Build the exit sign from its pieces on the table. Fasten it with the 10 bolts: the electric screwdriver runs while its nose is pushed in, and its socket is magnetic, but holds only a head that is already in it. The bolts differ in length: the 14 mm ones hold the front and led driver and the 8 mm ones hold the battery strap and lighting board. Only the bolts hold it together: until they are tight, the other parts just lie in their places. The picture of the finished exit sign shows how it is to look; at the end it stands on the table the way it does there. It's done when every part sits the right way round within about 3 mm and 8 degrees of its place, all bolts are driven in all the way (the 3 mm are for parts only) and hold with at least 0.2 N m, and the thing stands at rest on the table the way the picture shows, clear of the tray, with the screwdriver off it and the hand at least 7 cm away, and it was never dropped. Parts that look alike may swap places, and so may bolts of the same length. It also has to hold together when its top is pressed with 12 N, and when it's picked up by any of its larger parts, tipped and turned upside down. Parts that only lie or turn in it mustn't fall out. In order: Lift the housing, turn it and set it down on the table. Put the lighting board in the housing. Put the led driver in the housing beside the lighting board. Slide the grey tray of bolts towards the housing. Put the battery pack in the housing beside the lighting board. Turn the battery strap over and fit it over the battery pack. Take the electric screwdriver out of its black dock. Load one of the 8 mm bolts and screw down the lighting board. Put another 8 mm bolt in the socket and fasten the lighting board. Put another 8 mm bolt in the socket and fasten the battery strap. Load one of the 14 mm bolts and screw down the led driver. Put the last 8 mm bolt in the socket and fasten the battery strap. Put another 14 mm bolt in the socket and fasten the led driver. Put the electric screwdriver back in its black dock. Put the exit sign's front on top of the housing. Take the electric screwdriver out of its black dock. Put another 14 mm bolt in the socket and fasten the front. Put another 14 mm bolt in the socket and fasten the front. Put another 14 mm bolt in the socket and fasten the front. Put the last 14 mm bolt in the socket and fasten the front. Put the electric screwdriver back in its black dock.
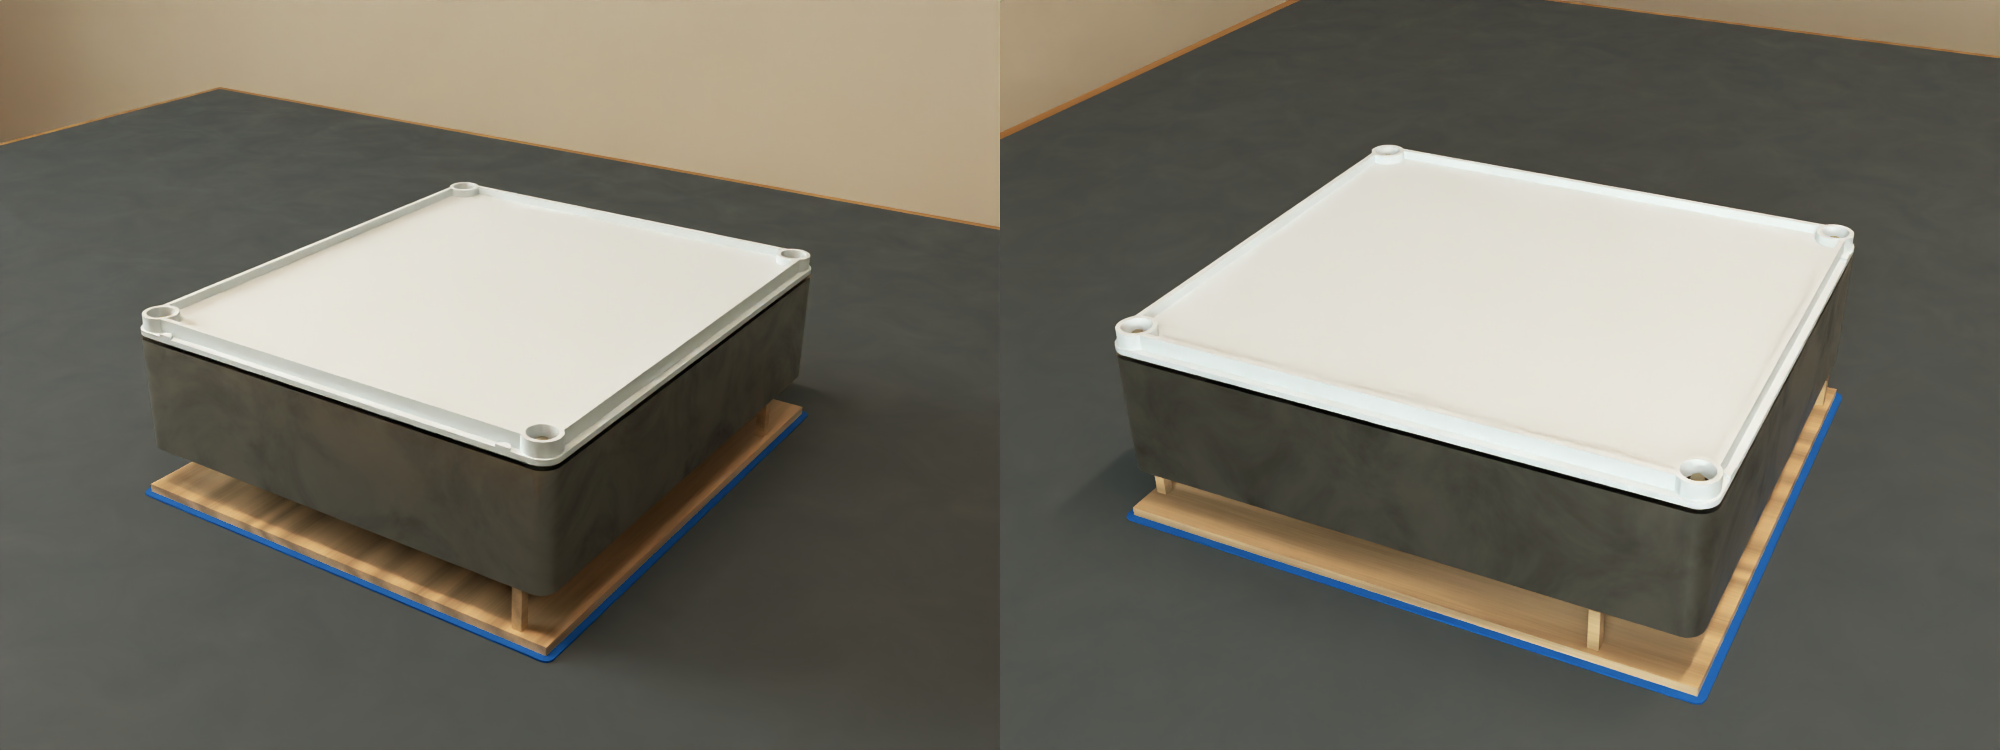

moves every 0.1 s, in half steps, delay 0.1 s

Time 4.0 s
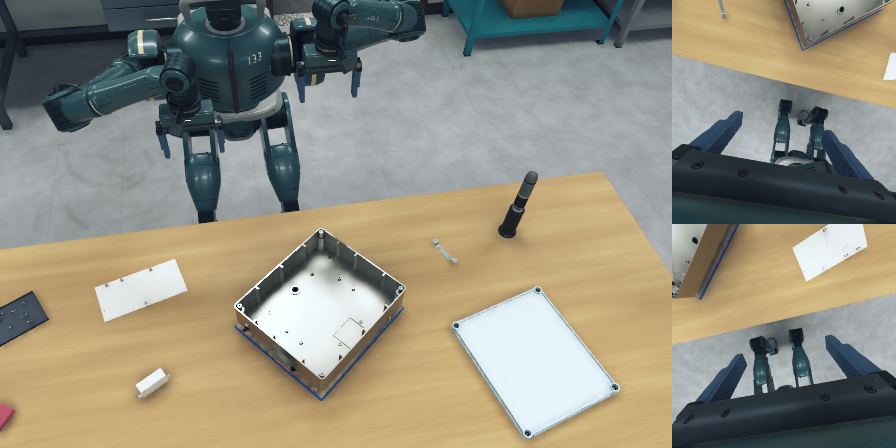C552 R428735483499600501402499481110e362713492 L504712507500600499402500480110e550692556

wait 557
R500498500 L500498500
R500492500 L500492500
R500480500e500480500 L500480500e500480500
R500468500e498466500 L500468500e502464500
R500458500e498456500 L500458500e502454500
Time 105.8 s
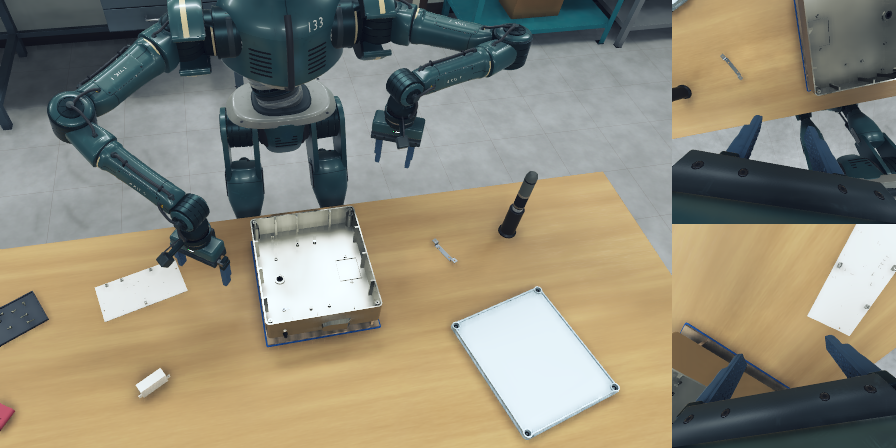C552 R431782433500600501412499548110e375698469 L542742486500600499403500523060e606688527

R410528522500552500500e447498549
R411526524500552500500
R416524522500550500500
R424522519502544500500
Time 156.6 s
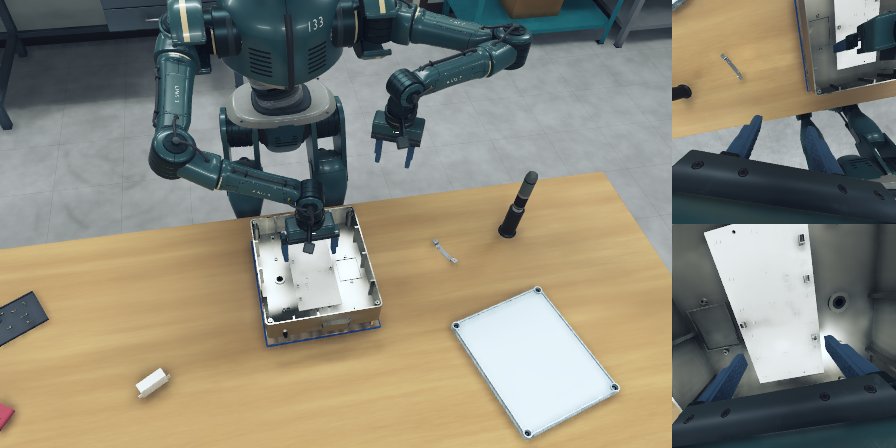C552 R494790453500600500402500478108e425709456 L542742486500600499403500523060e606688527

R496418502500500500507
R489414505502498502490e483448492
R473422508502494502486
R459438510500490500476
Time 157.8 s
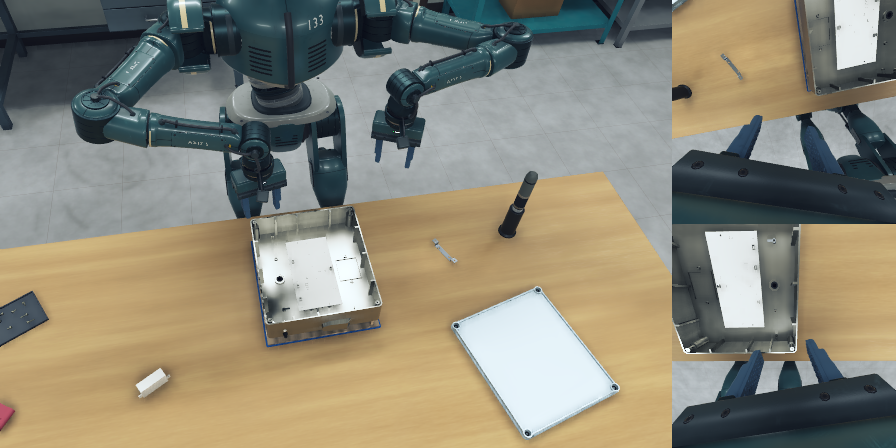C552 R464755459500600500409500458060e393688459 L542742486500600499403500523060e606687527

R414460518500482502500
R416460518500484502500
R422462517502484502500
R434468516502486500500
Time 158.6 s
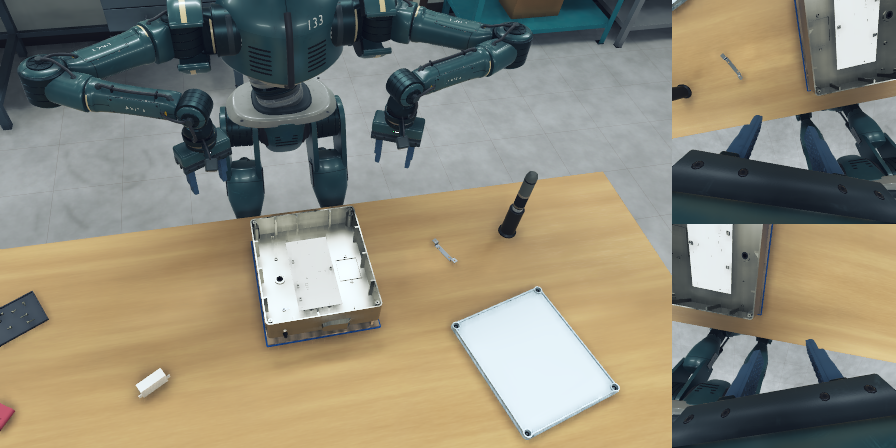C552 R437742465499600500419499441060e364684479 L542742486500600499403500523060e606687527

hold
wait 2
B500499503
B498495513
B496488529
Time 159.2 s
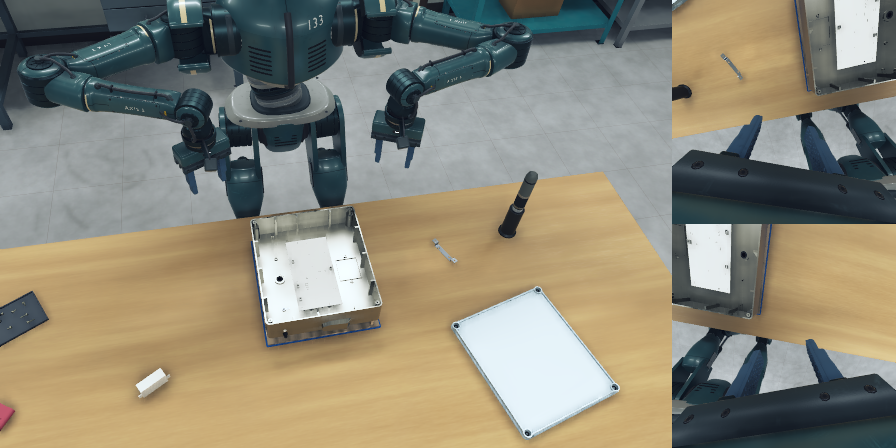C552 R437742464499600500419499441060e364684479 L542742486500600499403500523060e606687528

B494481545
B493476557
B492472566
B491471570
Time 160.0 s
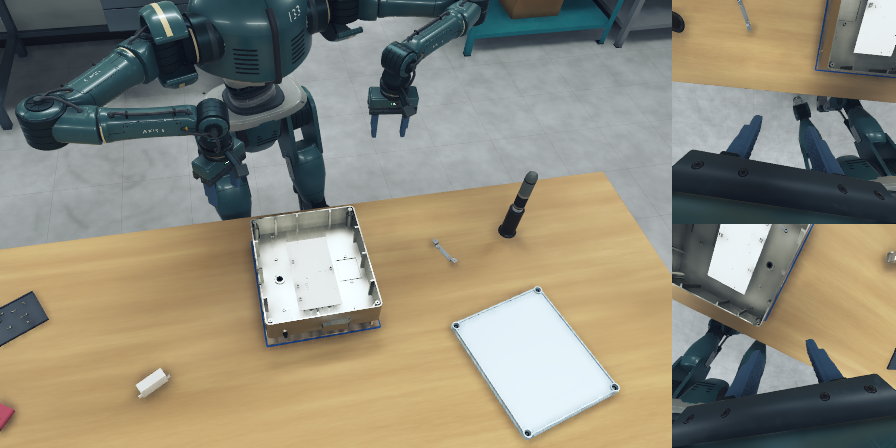C552 R448742457498600500442499418060e374684447 L541742511500600499400500491060e587687571

B496486534
B498493518
hold
hold
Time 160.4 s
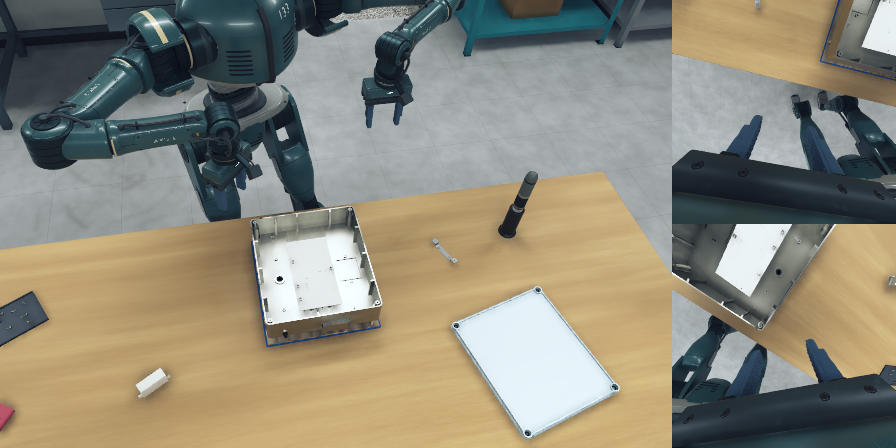C552 R452742455499600500452499413060e380684437 L538742519501600499402500480060e578687583

hold
hold
hold
hold
hold
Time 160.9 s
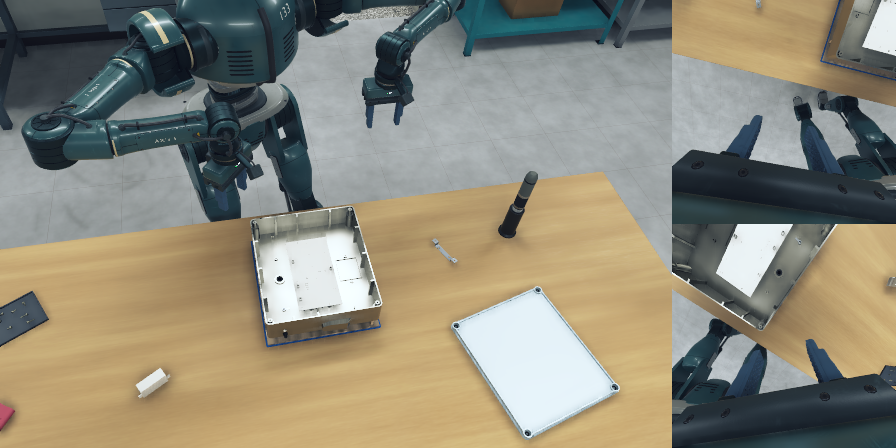C552 R452742455499600499451499413060e380684438 L539742519501600499402500480060e578687583

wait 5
R500500500500500500505
R495506491
R488514477500502500500
R478524458500506500500
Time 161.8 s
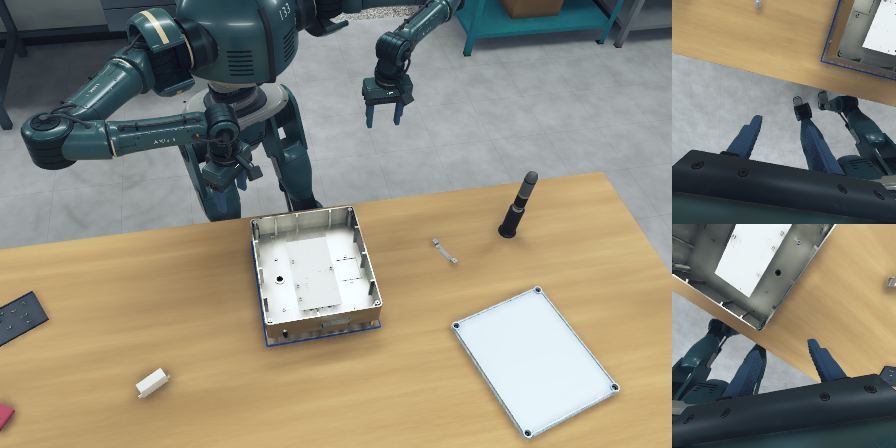C552 R452742455499600499452499413065e379684438 L539742519500600499402500480060e578687583

R470530439500508500504
R465536426500510500500
R461542420500510500500
R457544418500510500500
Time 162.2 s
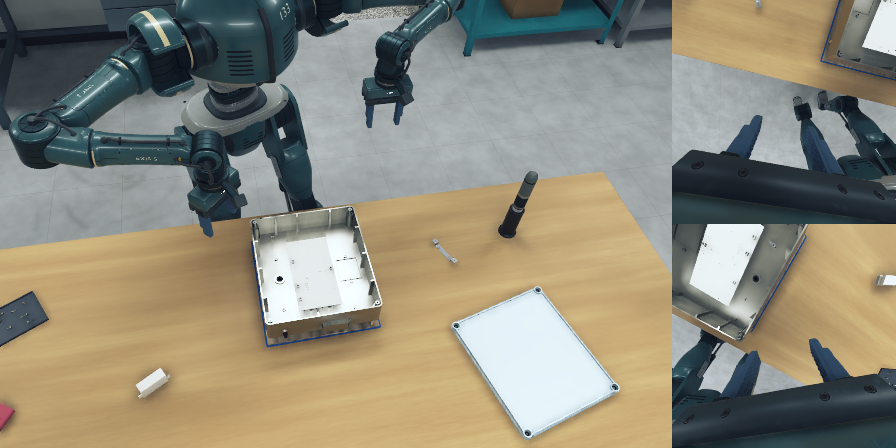C552 R445749441499600500446499416069e371687441 L539742519500600499402500480060e578687583

R457544418498510500503
R457544418498510500500
R455546419500510500500
R457546420500510500500
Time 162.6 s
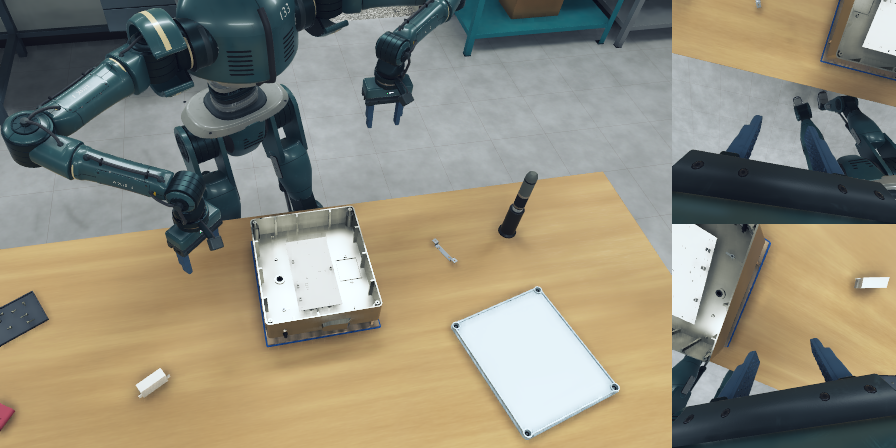C552 R437758426499600500441499420072e365690445 L539742519500600499402500480060e578687583

R459544420498510500500e502502500
R461542420498510500500 Le500500500
R461544420498510500500e513506491
R461544420500510500500
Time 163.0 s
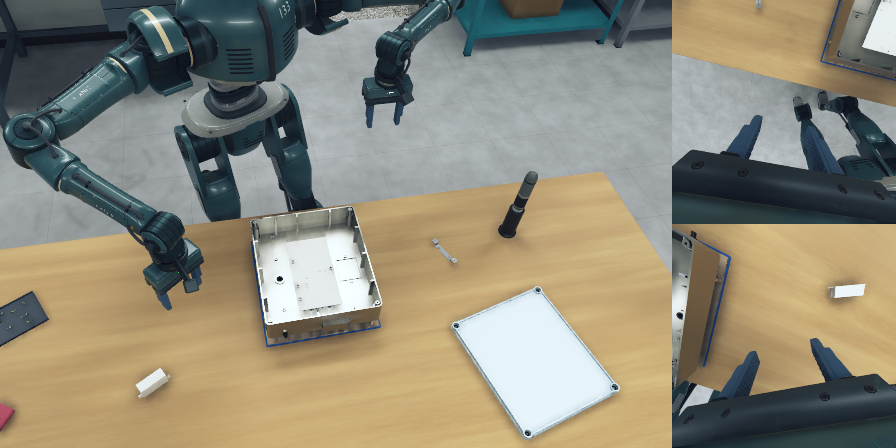C552 R428767408499600500435499424072e365692445 L539742519501600499402500480060e578687583

R464538416498510500500
R461544418498510500500
R461544418498510500500
R463540422500510500500
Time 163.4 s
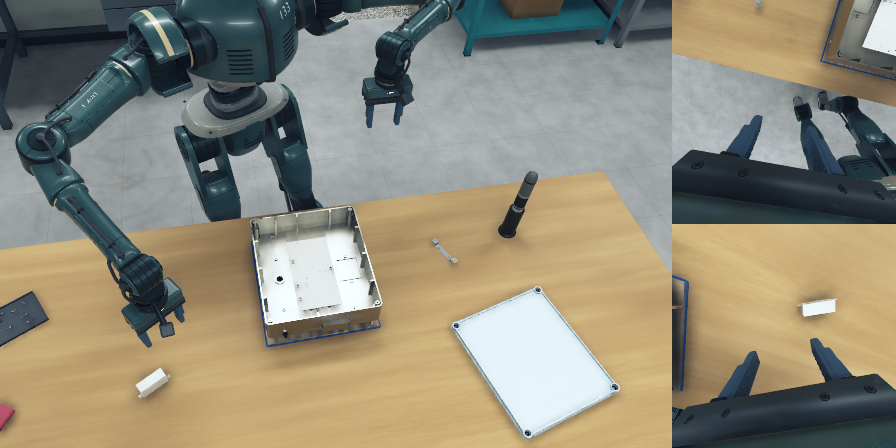C552 R419777391499600500429499429072e371695442 L539742519501600499402500480060e578687583

R467536427500508500500
R473528441498506500500
R483520462498504500500
R492512481
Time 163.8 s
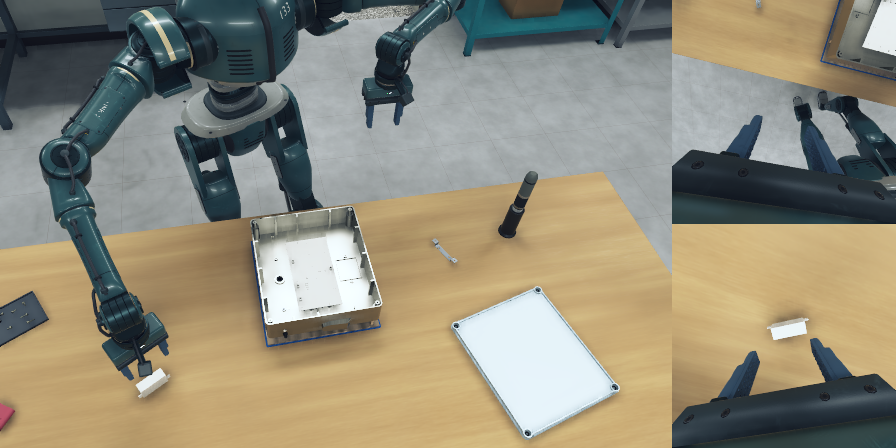C552 R411785375499600500425499434072e380700438 L539742519501600499402500480060e578687583

R499504492500502500500
hold
hold
hold
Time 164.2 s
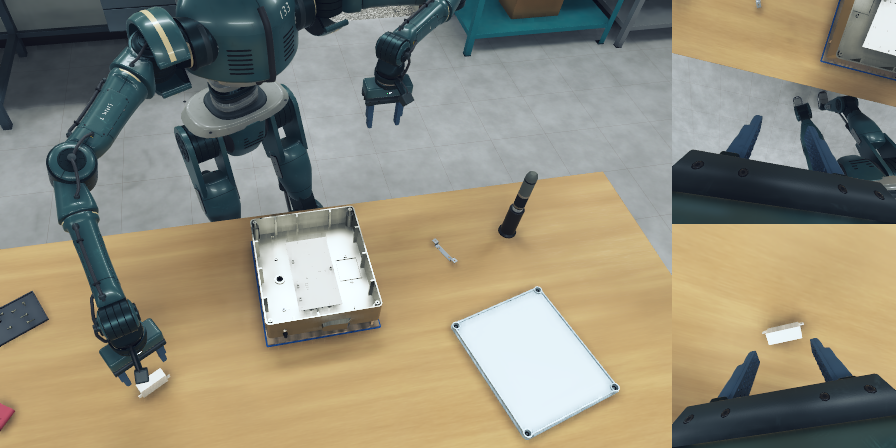C552 R411786374499600501424500434072e383702437 L539742519501600499402500480060e578687583

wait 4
R500502500
R500512500e504498496
R500526498498500500500
R500534496
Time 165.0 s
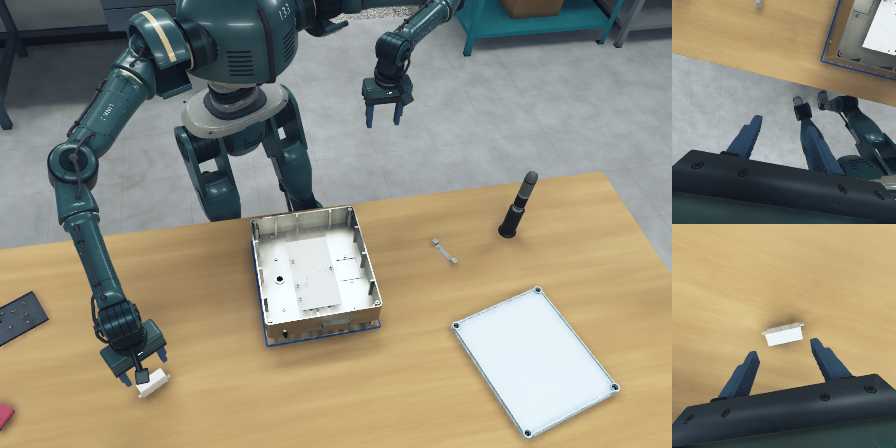C552 R411788374499600500424499435072e383702437 L538742519500600499402500480060e578687583

R500538498
R500536498
R500526498
R500512500
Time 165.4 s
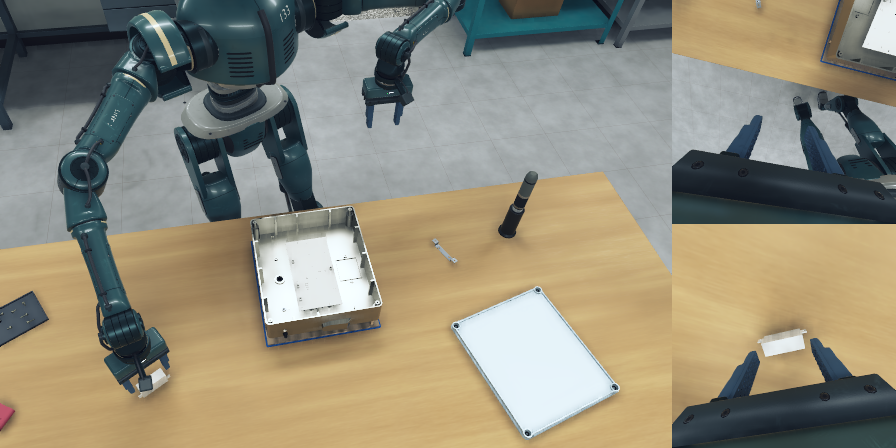C552 R411795373499600500424499435072e386706436 L539742519501600499402500480060e578688583

hold
R500500500
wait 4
R500504500
R500510500
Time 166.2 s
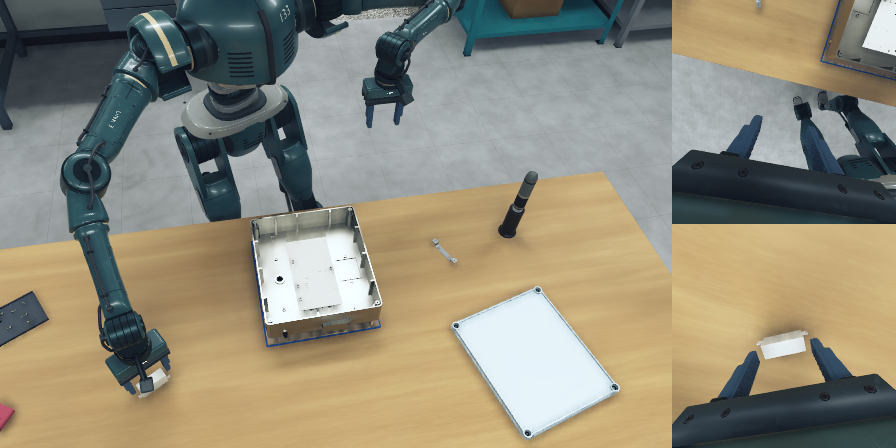C552 R411796373499600500424499435072e387707436 L539742519500600499402500480060e578688583

R500516498
R500516498
R502512500
hold
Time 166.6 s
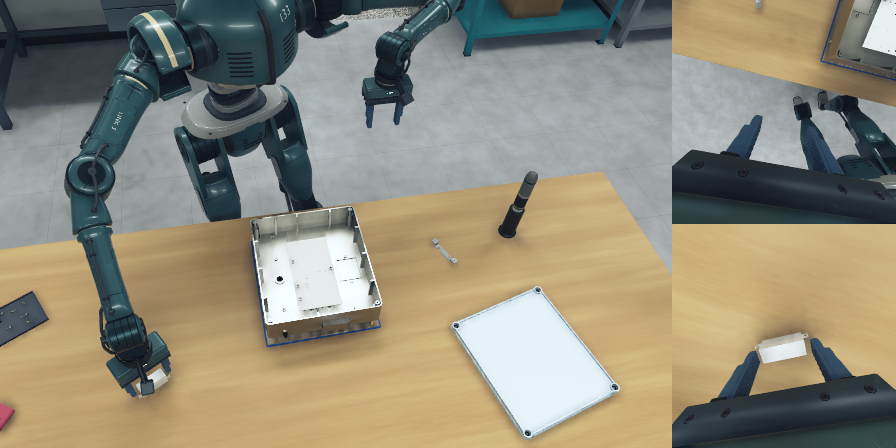C552 R411798373499600500424499435072e389709436 L539742519501600499402500480060e578688583

hold
R498500500500500500460
R498500500500500500460
R500500500500500500460
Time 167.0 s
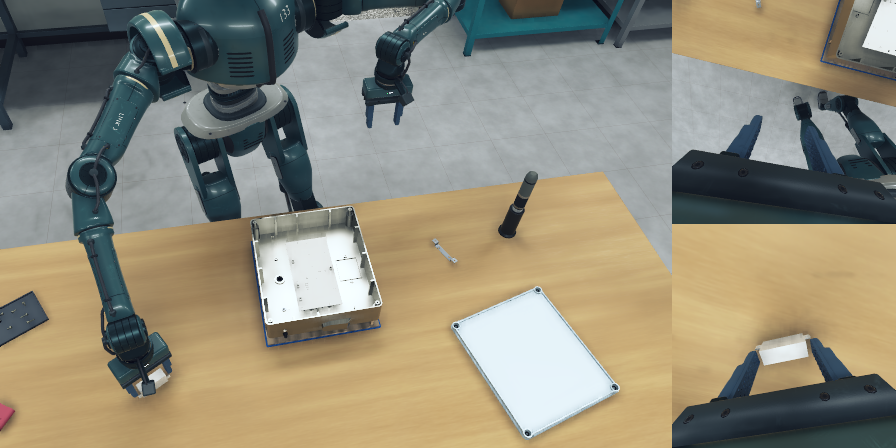C552 R411799373499600500424499435072e389709436 L539742519501600499402500480060e578688583

R500500500500500500460
R500500500500500500490
R500500500500500500490
R500500500500500500490
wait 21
R500492500
R498476498
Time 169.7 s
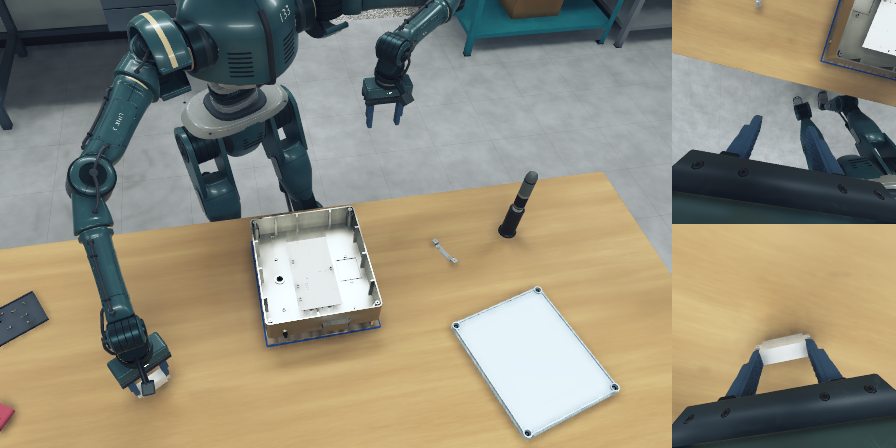C552 R411799373499600500424499435059e389709436 L539742519501600499402500480060e578688583

R502456504
R511436515
R519430534
R527436555
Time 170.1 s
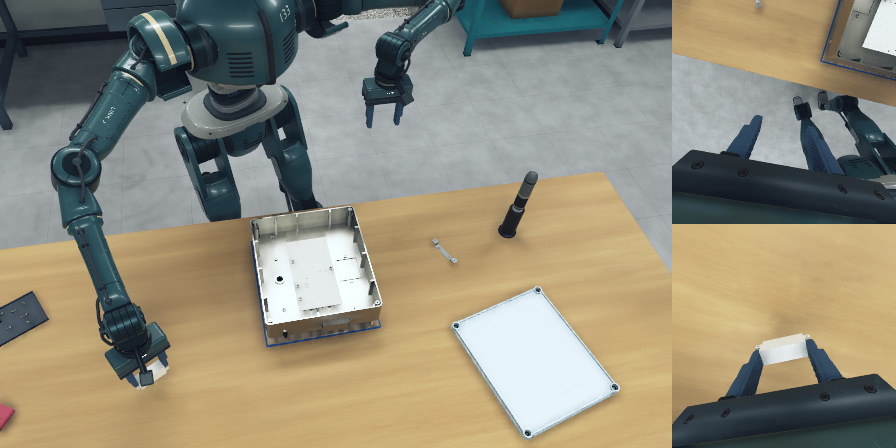C552 R412789375499600499424499435059e384704437 L539742519500600499402500480060e578688583

R534446569
R535450574e454468520
R537452576
R537454576
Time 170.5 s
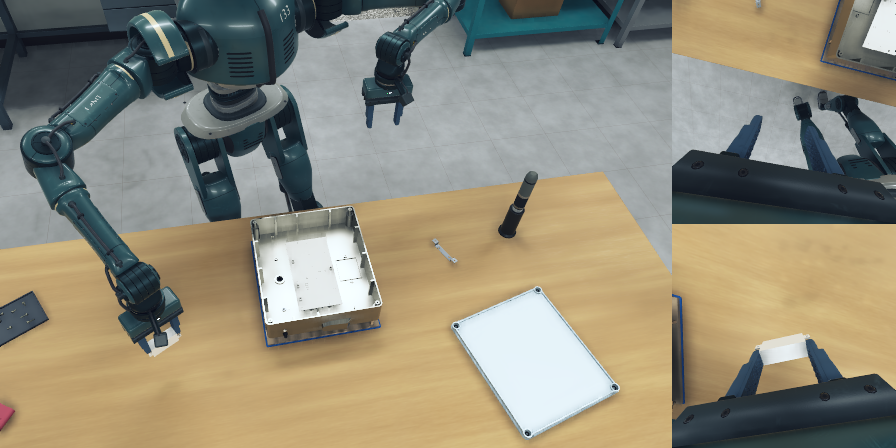C552 R418778387499600499424499435059e372696441 L539742519500600499402500480060e578688583

R537454576
R535454576
R535452574
R537452574
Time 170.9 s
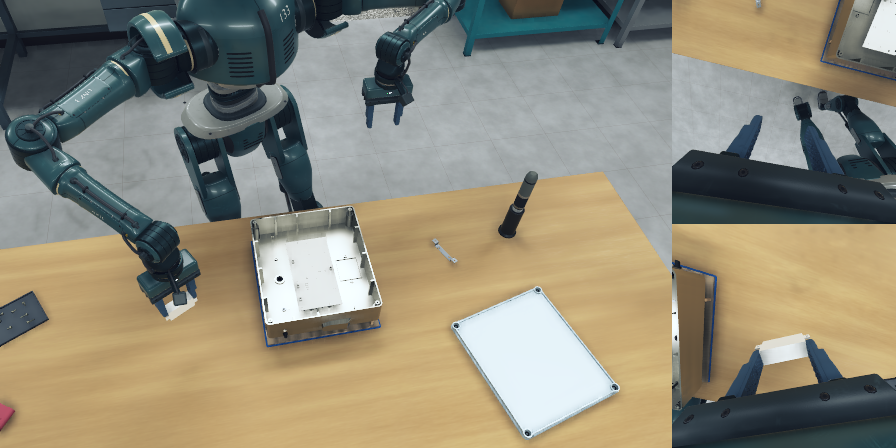C552 R426768403499600499424499435059e366693444 L539742519500600499402500480060e578688583

R539452574
R537450576e500484500
R537450576
R539452576
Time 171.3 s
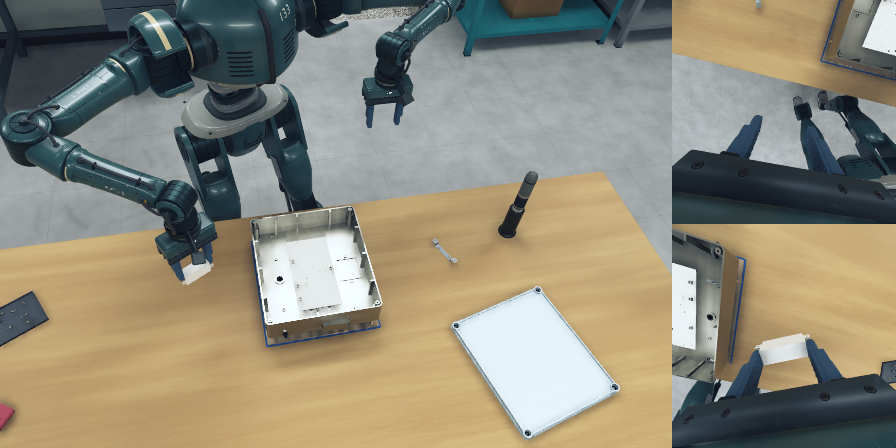C552 R435756421499600499424499435059e364690445 L539742519500600500402500480060e578688583

R539454576
R539450574
R539450574
R539452576e536476481
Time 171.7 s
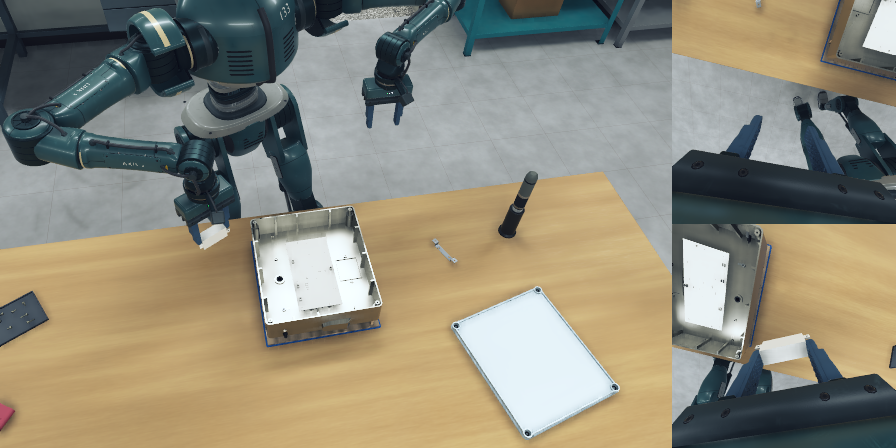C552 R443746437499600499424499435059e368688443 L539742519501600500402500480060e578687583

R535456574
R532458563
R527464551
R519476536
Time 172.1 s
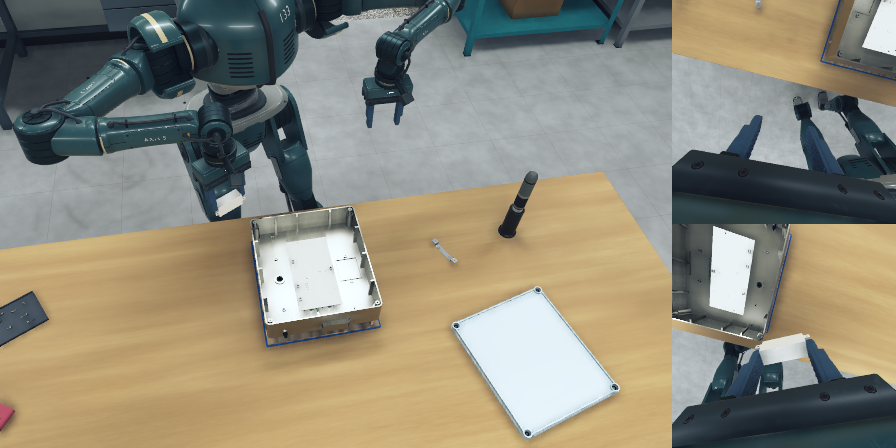C552 R450737451499600499424499435059e376683439 L539742519501600499402500480060e578688583

R512488521
hold
hold
hold
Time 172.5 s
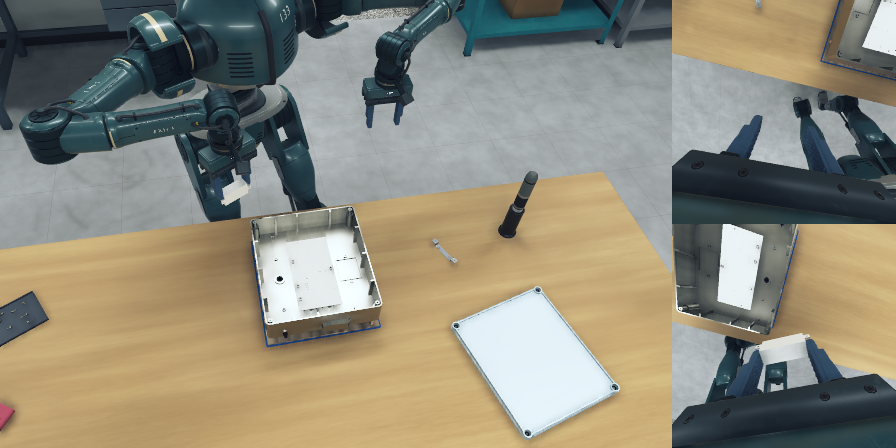C552 R453734455499600500424499435059e380681438 L539742519501600499402500480060e578688583

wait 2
B501503494
B503508481
B506514464
B509519450
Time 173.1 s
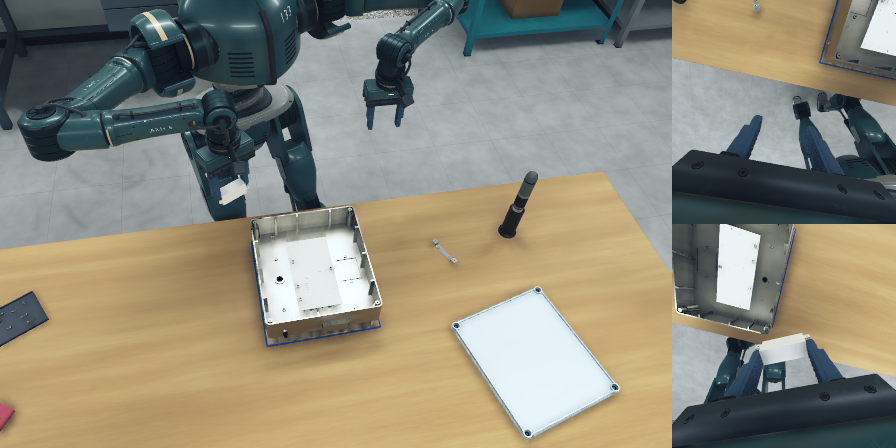C552 R451734455499600500422499437059e379681440 L539742516501600499401500484060e580688581

B511524439
B512527431
B512528428
B512528429
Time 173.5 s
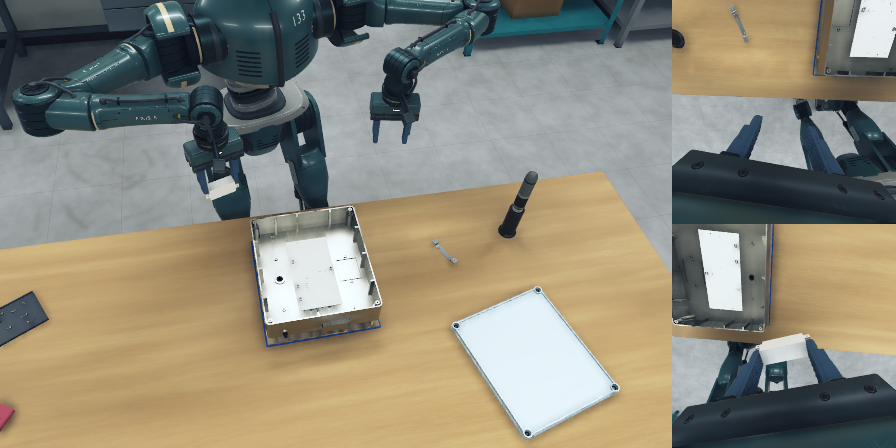C552 R444734458499600500412499453059e370681455 L542742502500600499400500502060e593688560

B511526435
B510522444
B508517456
B505511470
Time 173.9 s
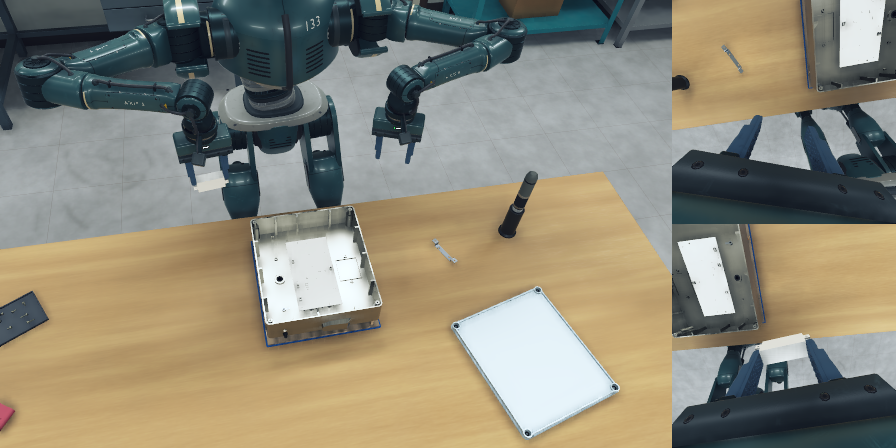C552 R438734463499600500405499470059e365681474 L543742488500600499402500520060e604688534

B502505487
hold
hold
hold
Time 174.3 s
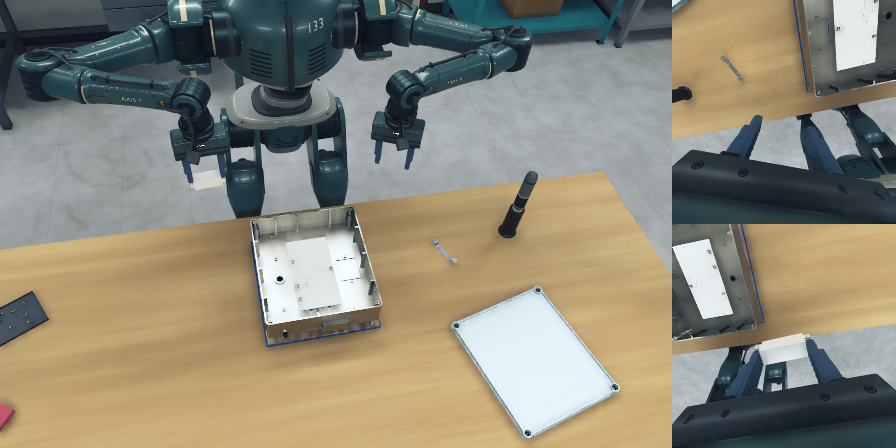C552 R437734464499600500404499473059e364681479 L542742485500600499403500524060e606688526

hold
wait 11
R502500500500502498500 L498500500
R508504499502506496500 L496502498500498502500
R516508498503514494500 L493502493499498506503
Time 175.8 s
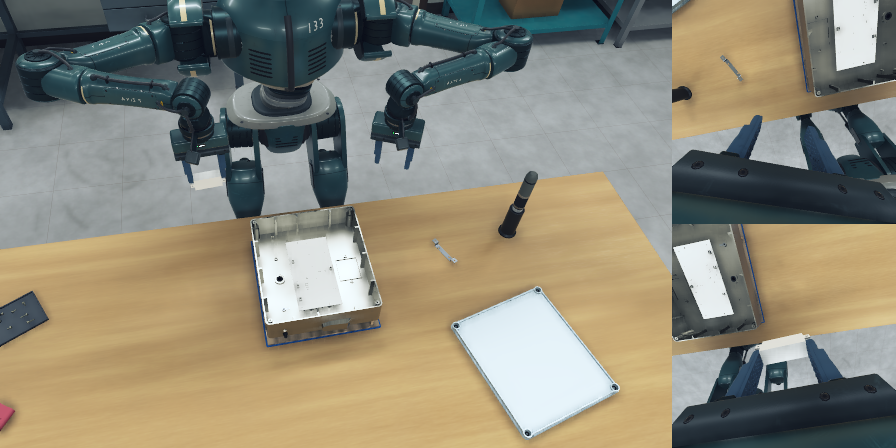C552 R437735464500600500403500474059e364681479 L542742485500600499403500524060e606688526

R524510496505522492500 L489502489499496508500
R531512495505528488500 L483502486499494510491
R537514493507532485500 L477504484499492512500
R541516494507532485500 L474504481497492516491
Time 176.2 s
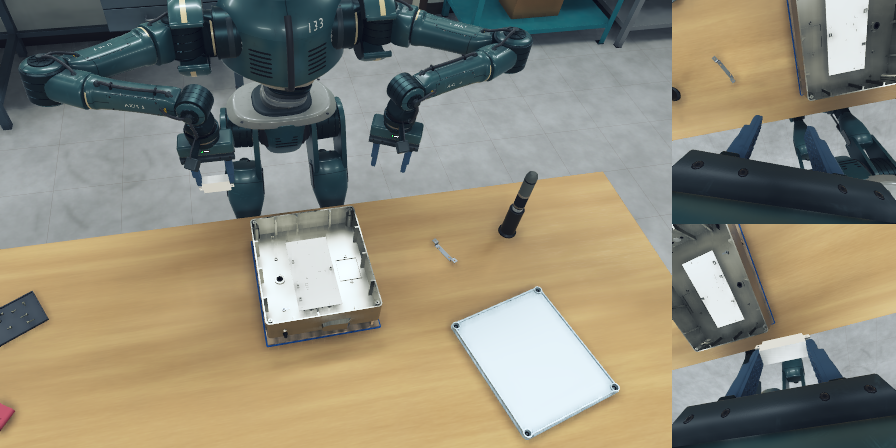C552 R443737463507600503401507491059e365682477 L539742482494600499402494520055e605689525

R541516494507532485500 L472506479496492518500
R541516494507534485500 L470506477498490518497
R541516494509534485500 L466506475498490518500
R541516494511534485500 L466506477498490518500
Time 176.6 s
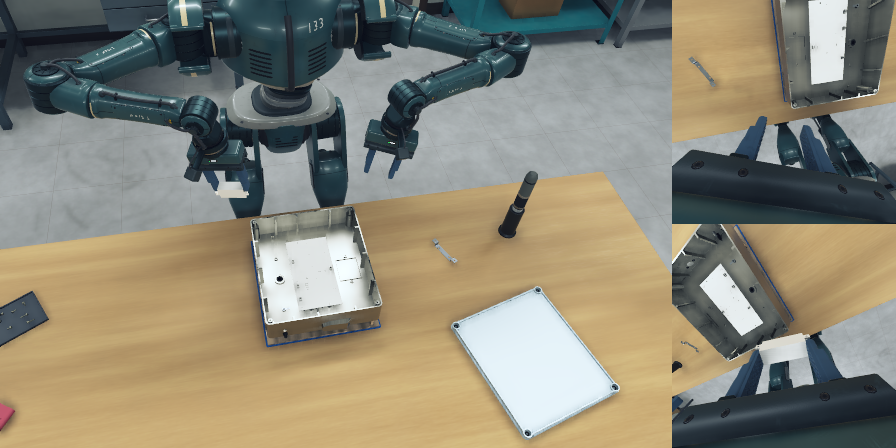C552 R451741462519598506403518516059e368685475 L533744478482598496403482514047e605691524

R541516494511534485500 L468504477498490520500
R541514494511532487500e511506489 L468504477498490520500
R541514494513532487500 L468506475498490520500
R541514494515532485500 L466506475498490518503
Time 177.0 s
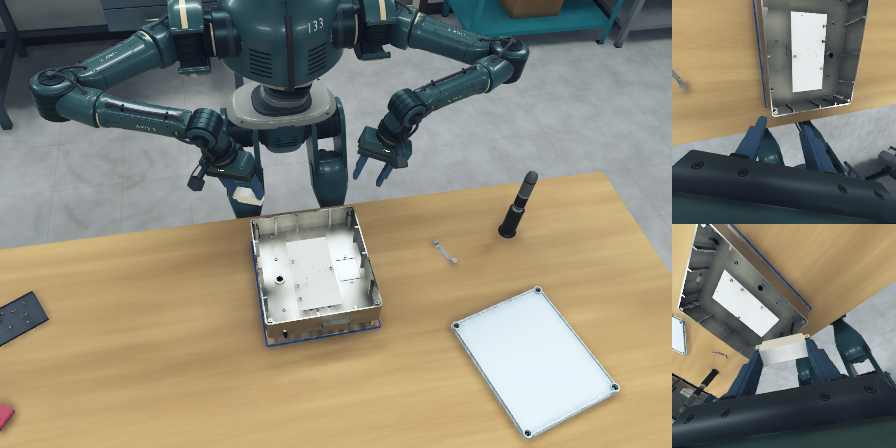C552 R460744460531595508412525541059e370687472 L526745473469595494405469507047e604693522

R539514494515532485500 L466506477500490518500
R539514496515532487500 L466504477500490520495
R541514496517530488500 L468504477500490520500
R541514494517530488500 L470504477500492520500
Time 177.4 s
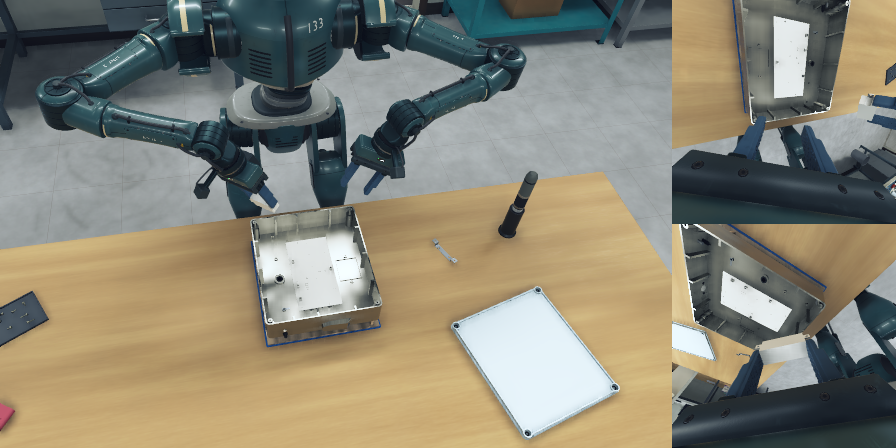C552 R468747460541591510425527561059e373690470 L520746468458590491409458501050e603696519

R539512494519530488500 L468504475500492518500e493508489
R539514494519530488500 L468504475502490518500
R539516494521530488500 L468504477502492520500
R539516492521528488500 L468506477502492520500
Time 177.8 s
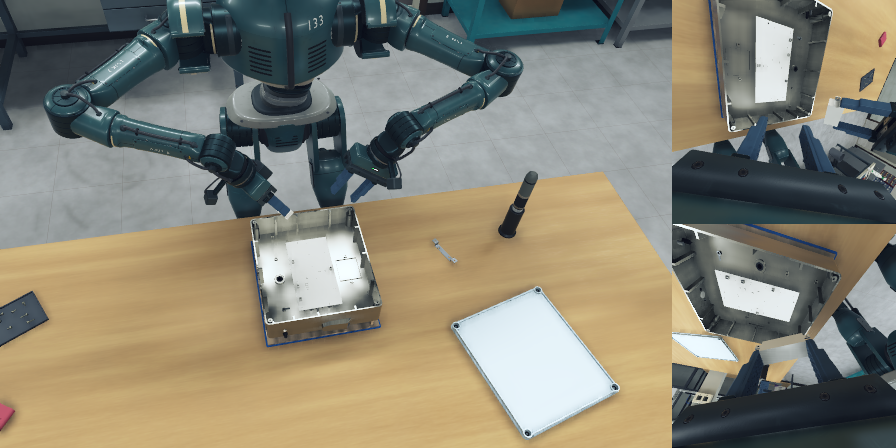C552 R477751458552584513445522581059e376693468 L512747463445583489417444494045e601699517

R539512492521528486500 L470504477500492518500
R539514494523528488500 L474504481500492516500
R537514491523528488500 L477502486501494514500
R535512493521524488500 L483502488501496512500
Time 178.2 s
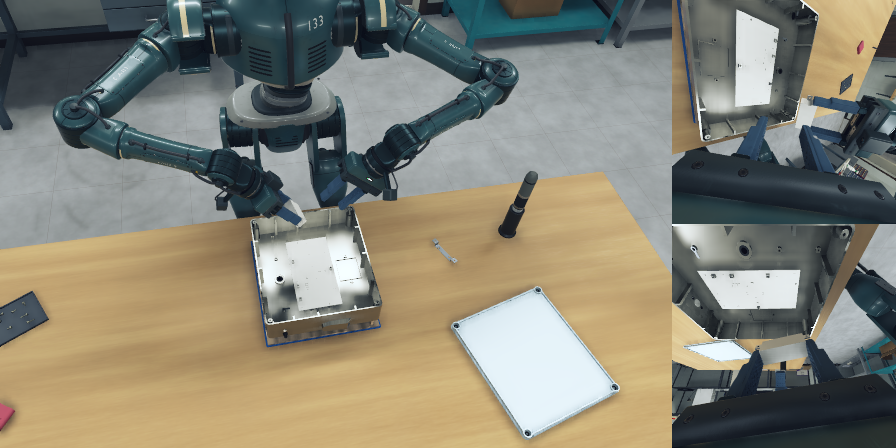C552 R486754457562577515465511593059e379698466 L506748458435575486426434489045e599703515

R531512493517520490500 L487502493501496508500
R525508494515516493500 L491500493
R516504498509512495500 L494500495500498504500
R506502499504506498500 L496500496
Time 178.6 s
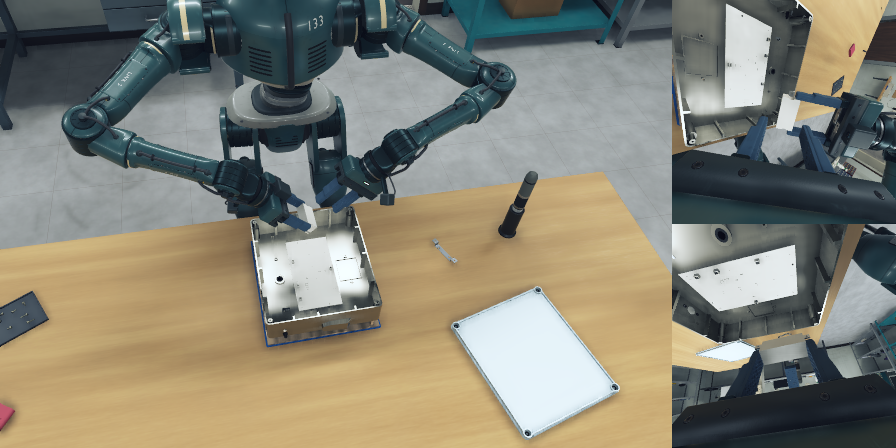C552 R492756455569571515479500598059e382703465 L503748457432572485429430487045e598705514

R502500500
hold
R500500500
hold
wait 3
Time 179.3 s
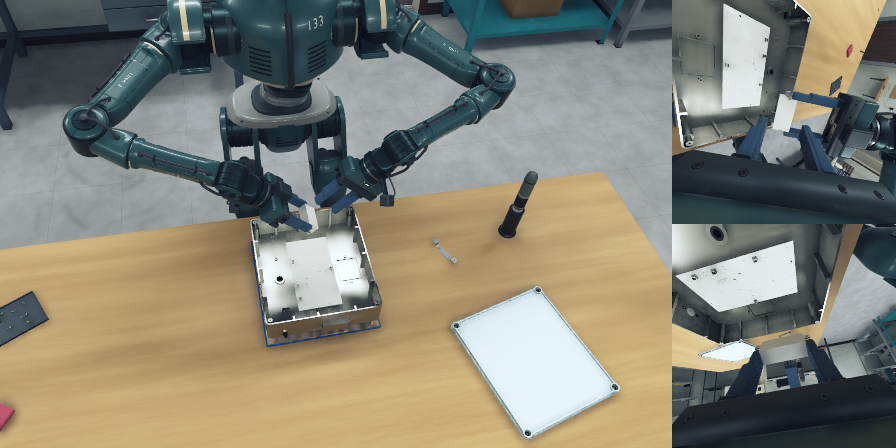C552 R492756455570570514480500598059e383703465 L503748456431571485430430487045e598705514

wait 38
L500500500500500500503
L492508499
L482518496500500500494
L472526495
L466528495
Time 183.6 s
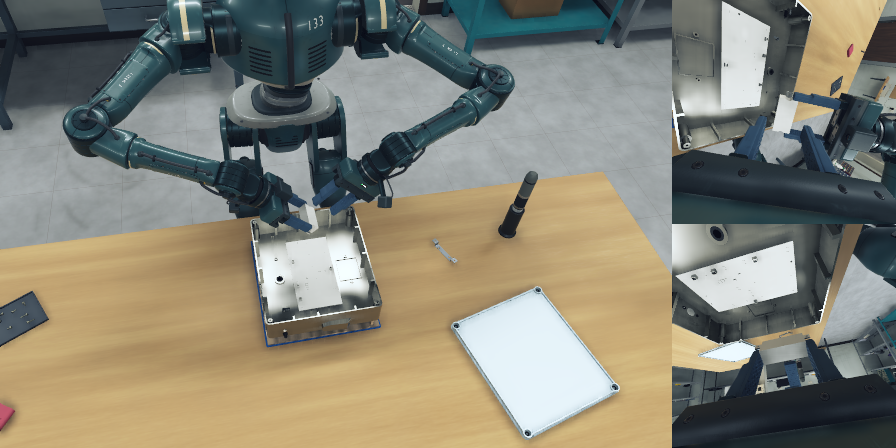C552 R492756455569570514480500598059e383703465 L501750456431571485430430487048e597706513

L470528495
L478524496
L484518497
L488514497
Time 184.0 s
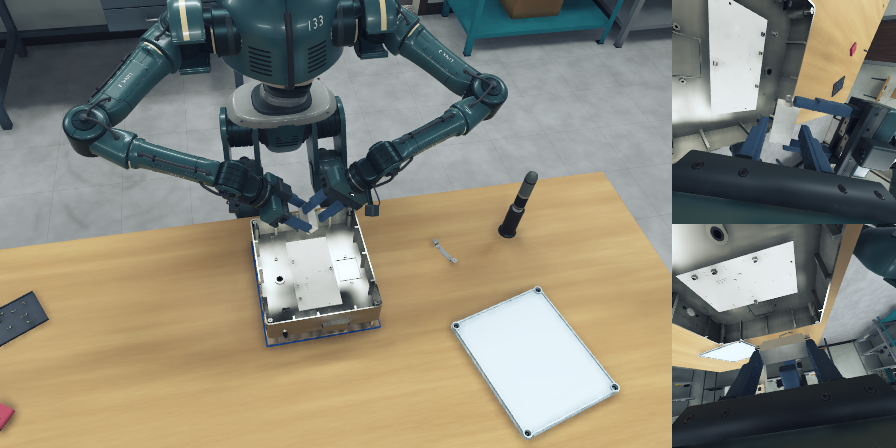C552 R492756455569570514480500598059e383703465 L495755455431571485430430487042e593710508

L492508497
hold
L500500500
L500500500500500500460
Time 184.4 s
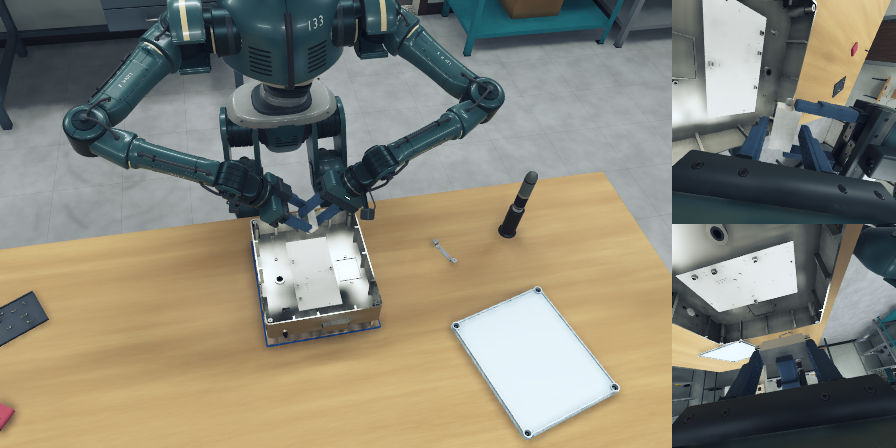C552 R492756455570570514480500598059e383703465 L494757454431571485430430487042e592711507

L500500500500500500460
L500500500502500500463
hold
hold
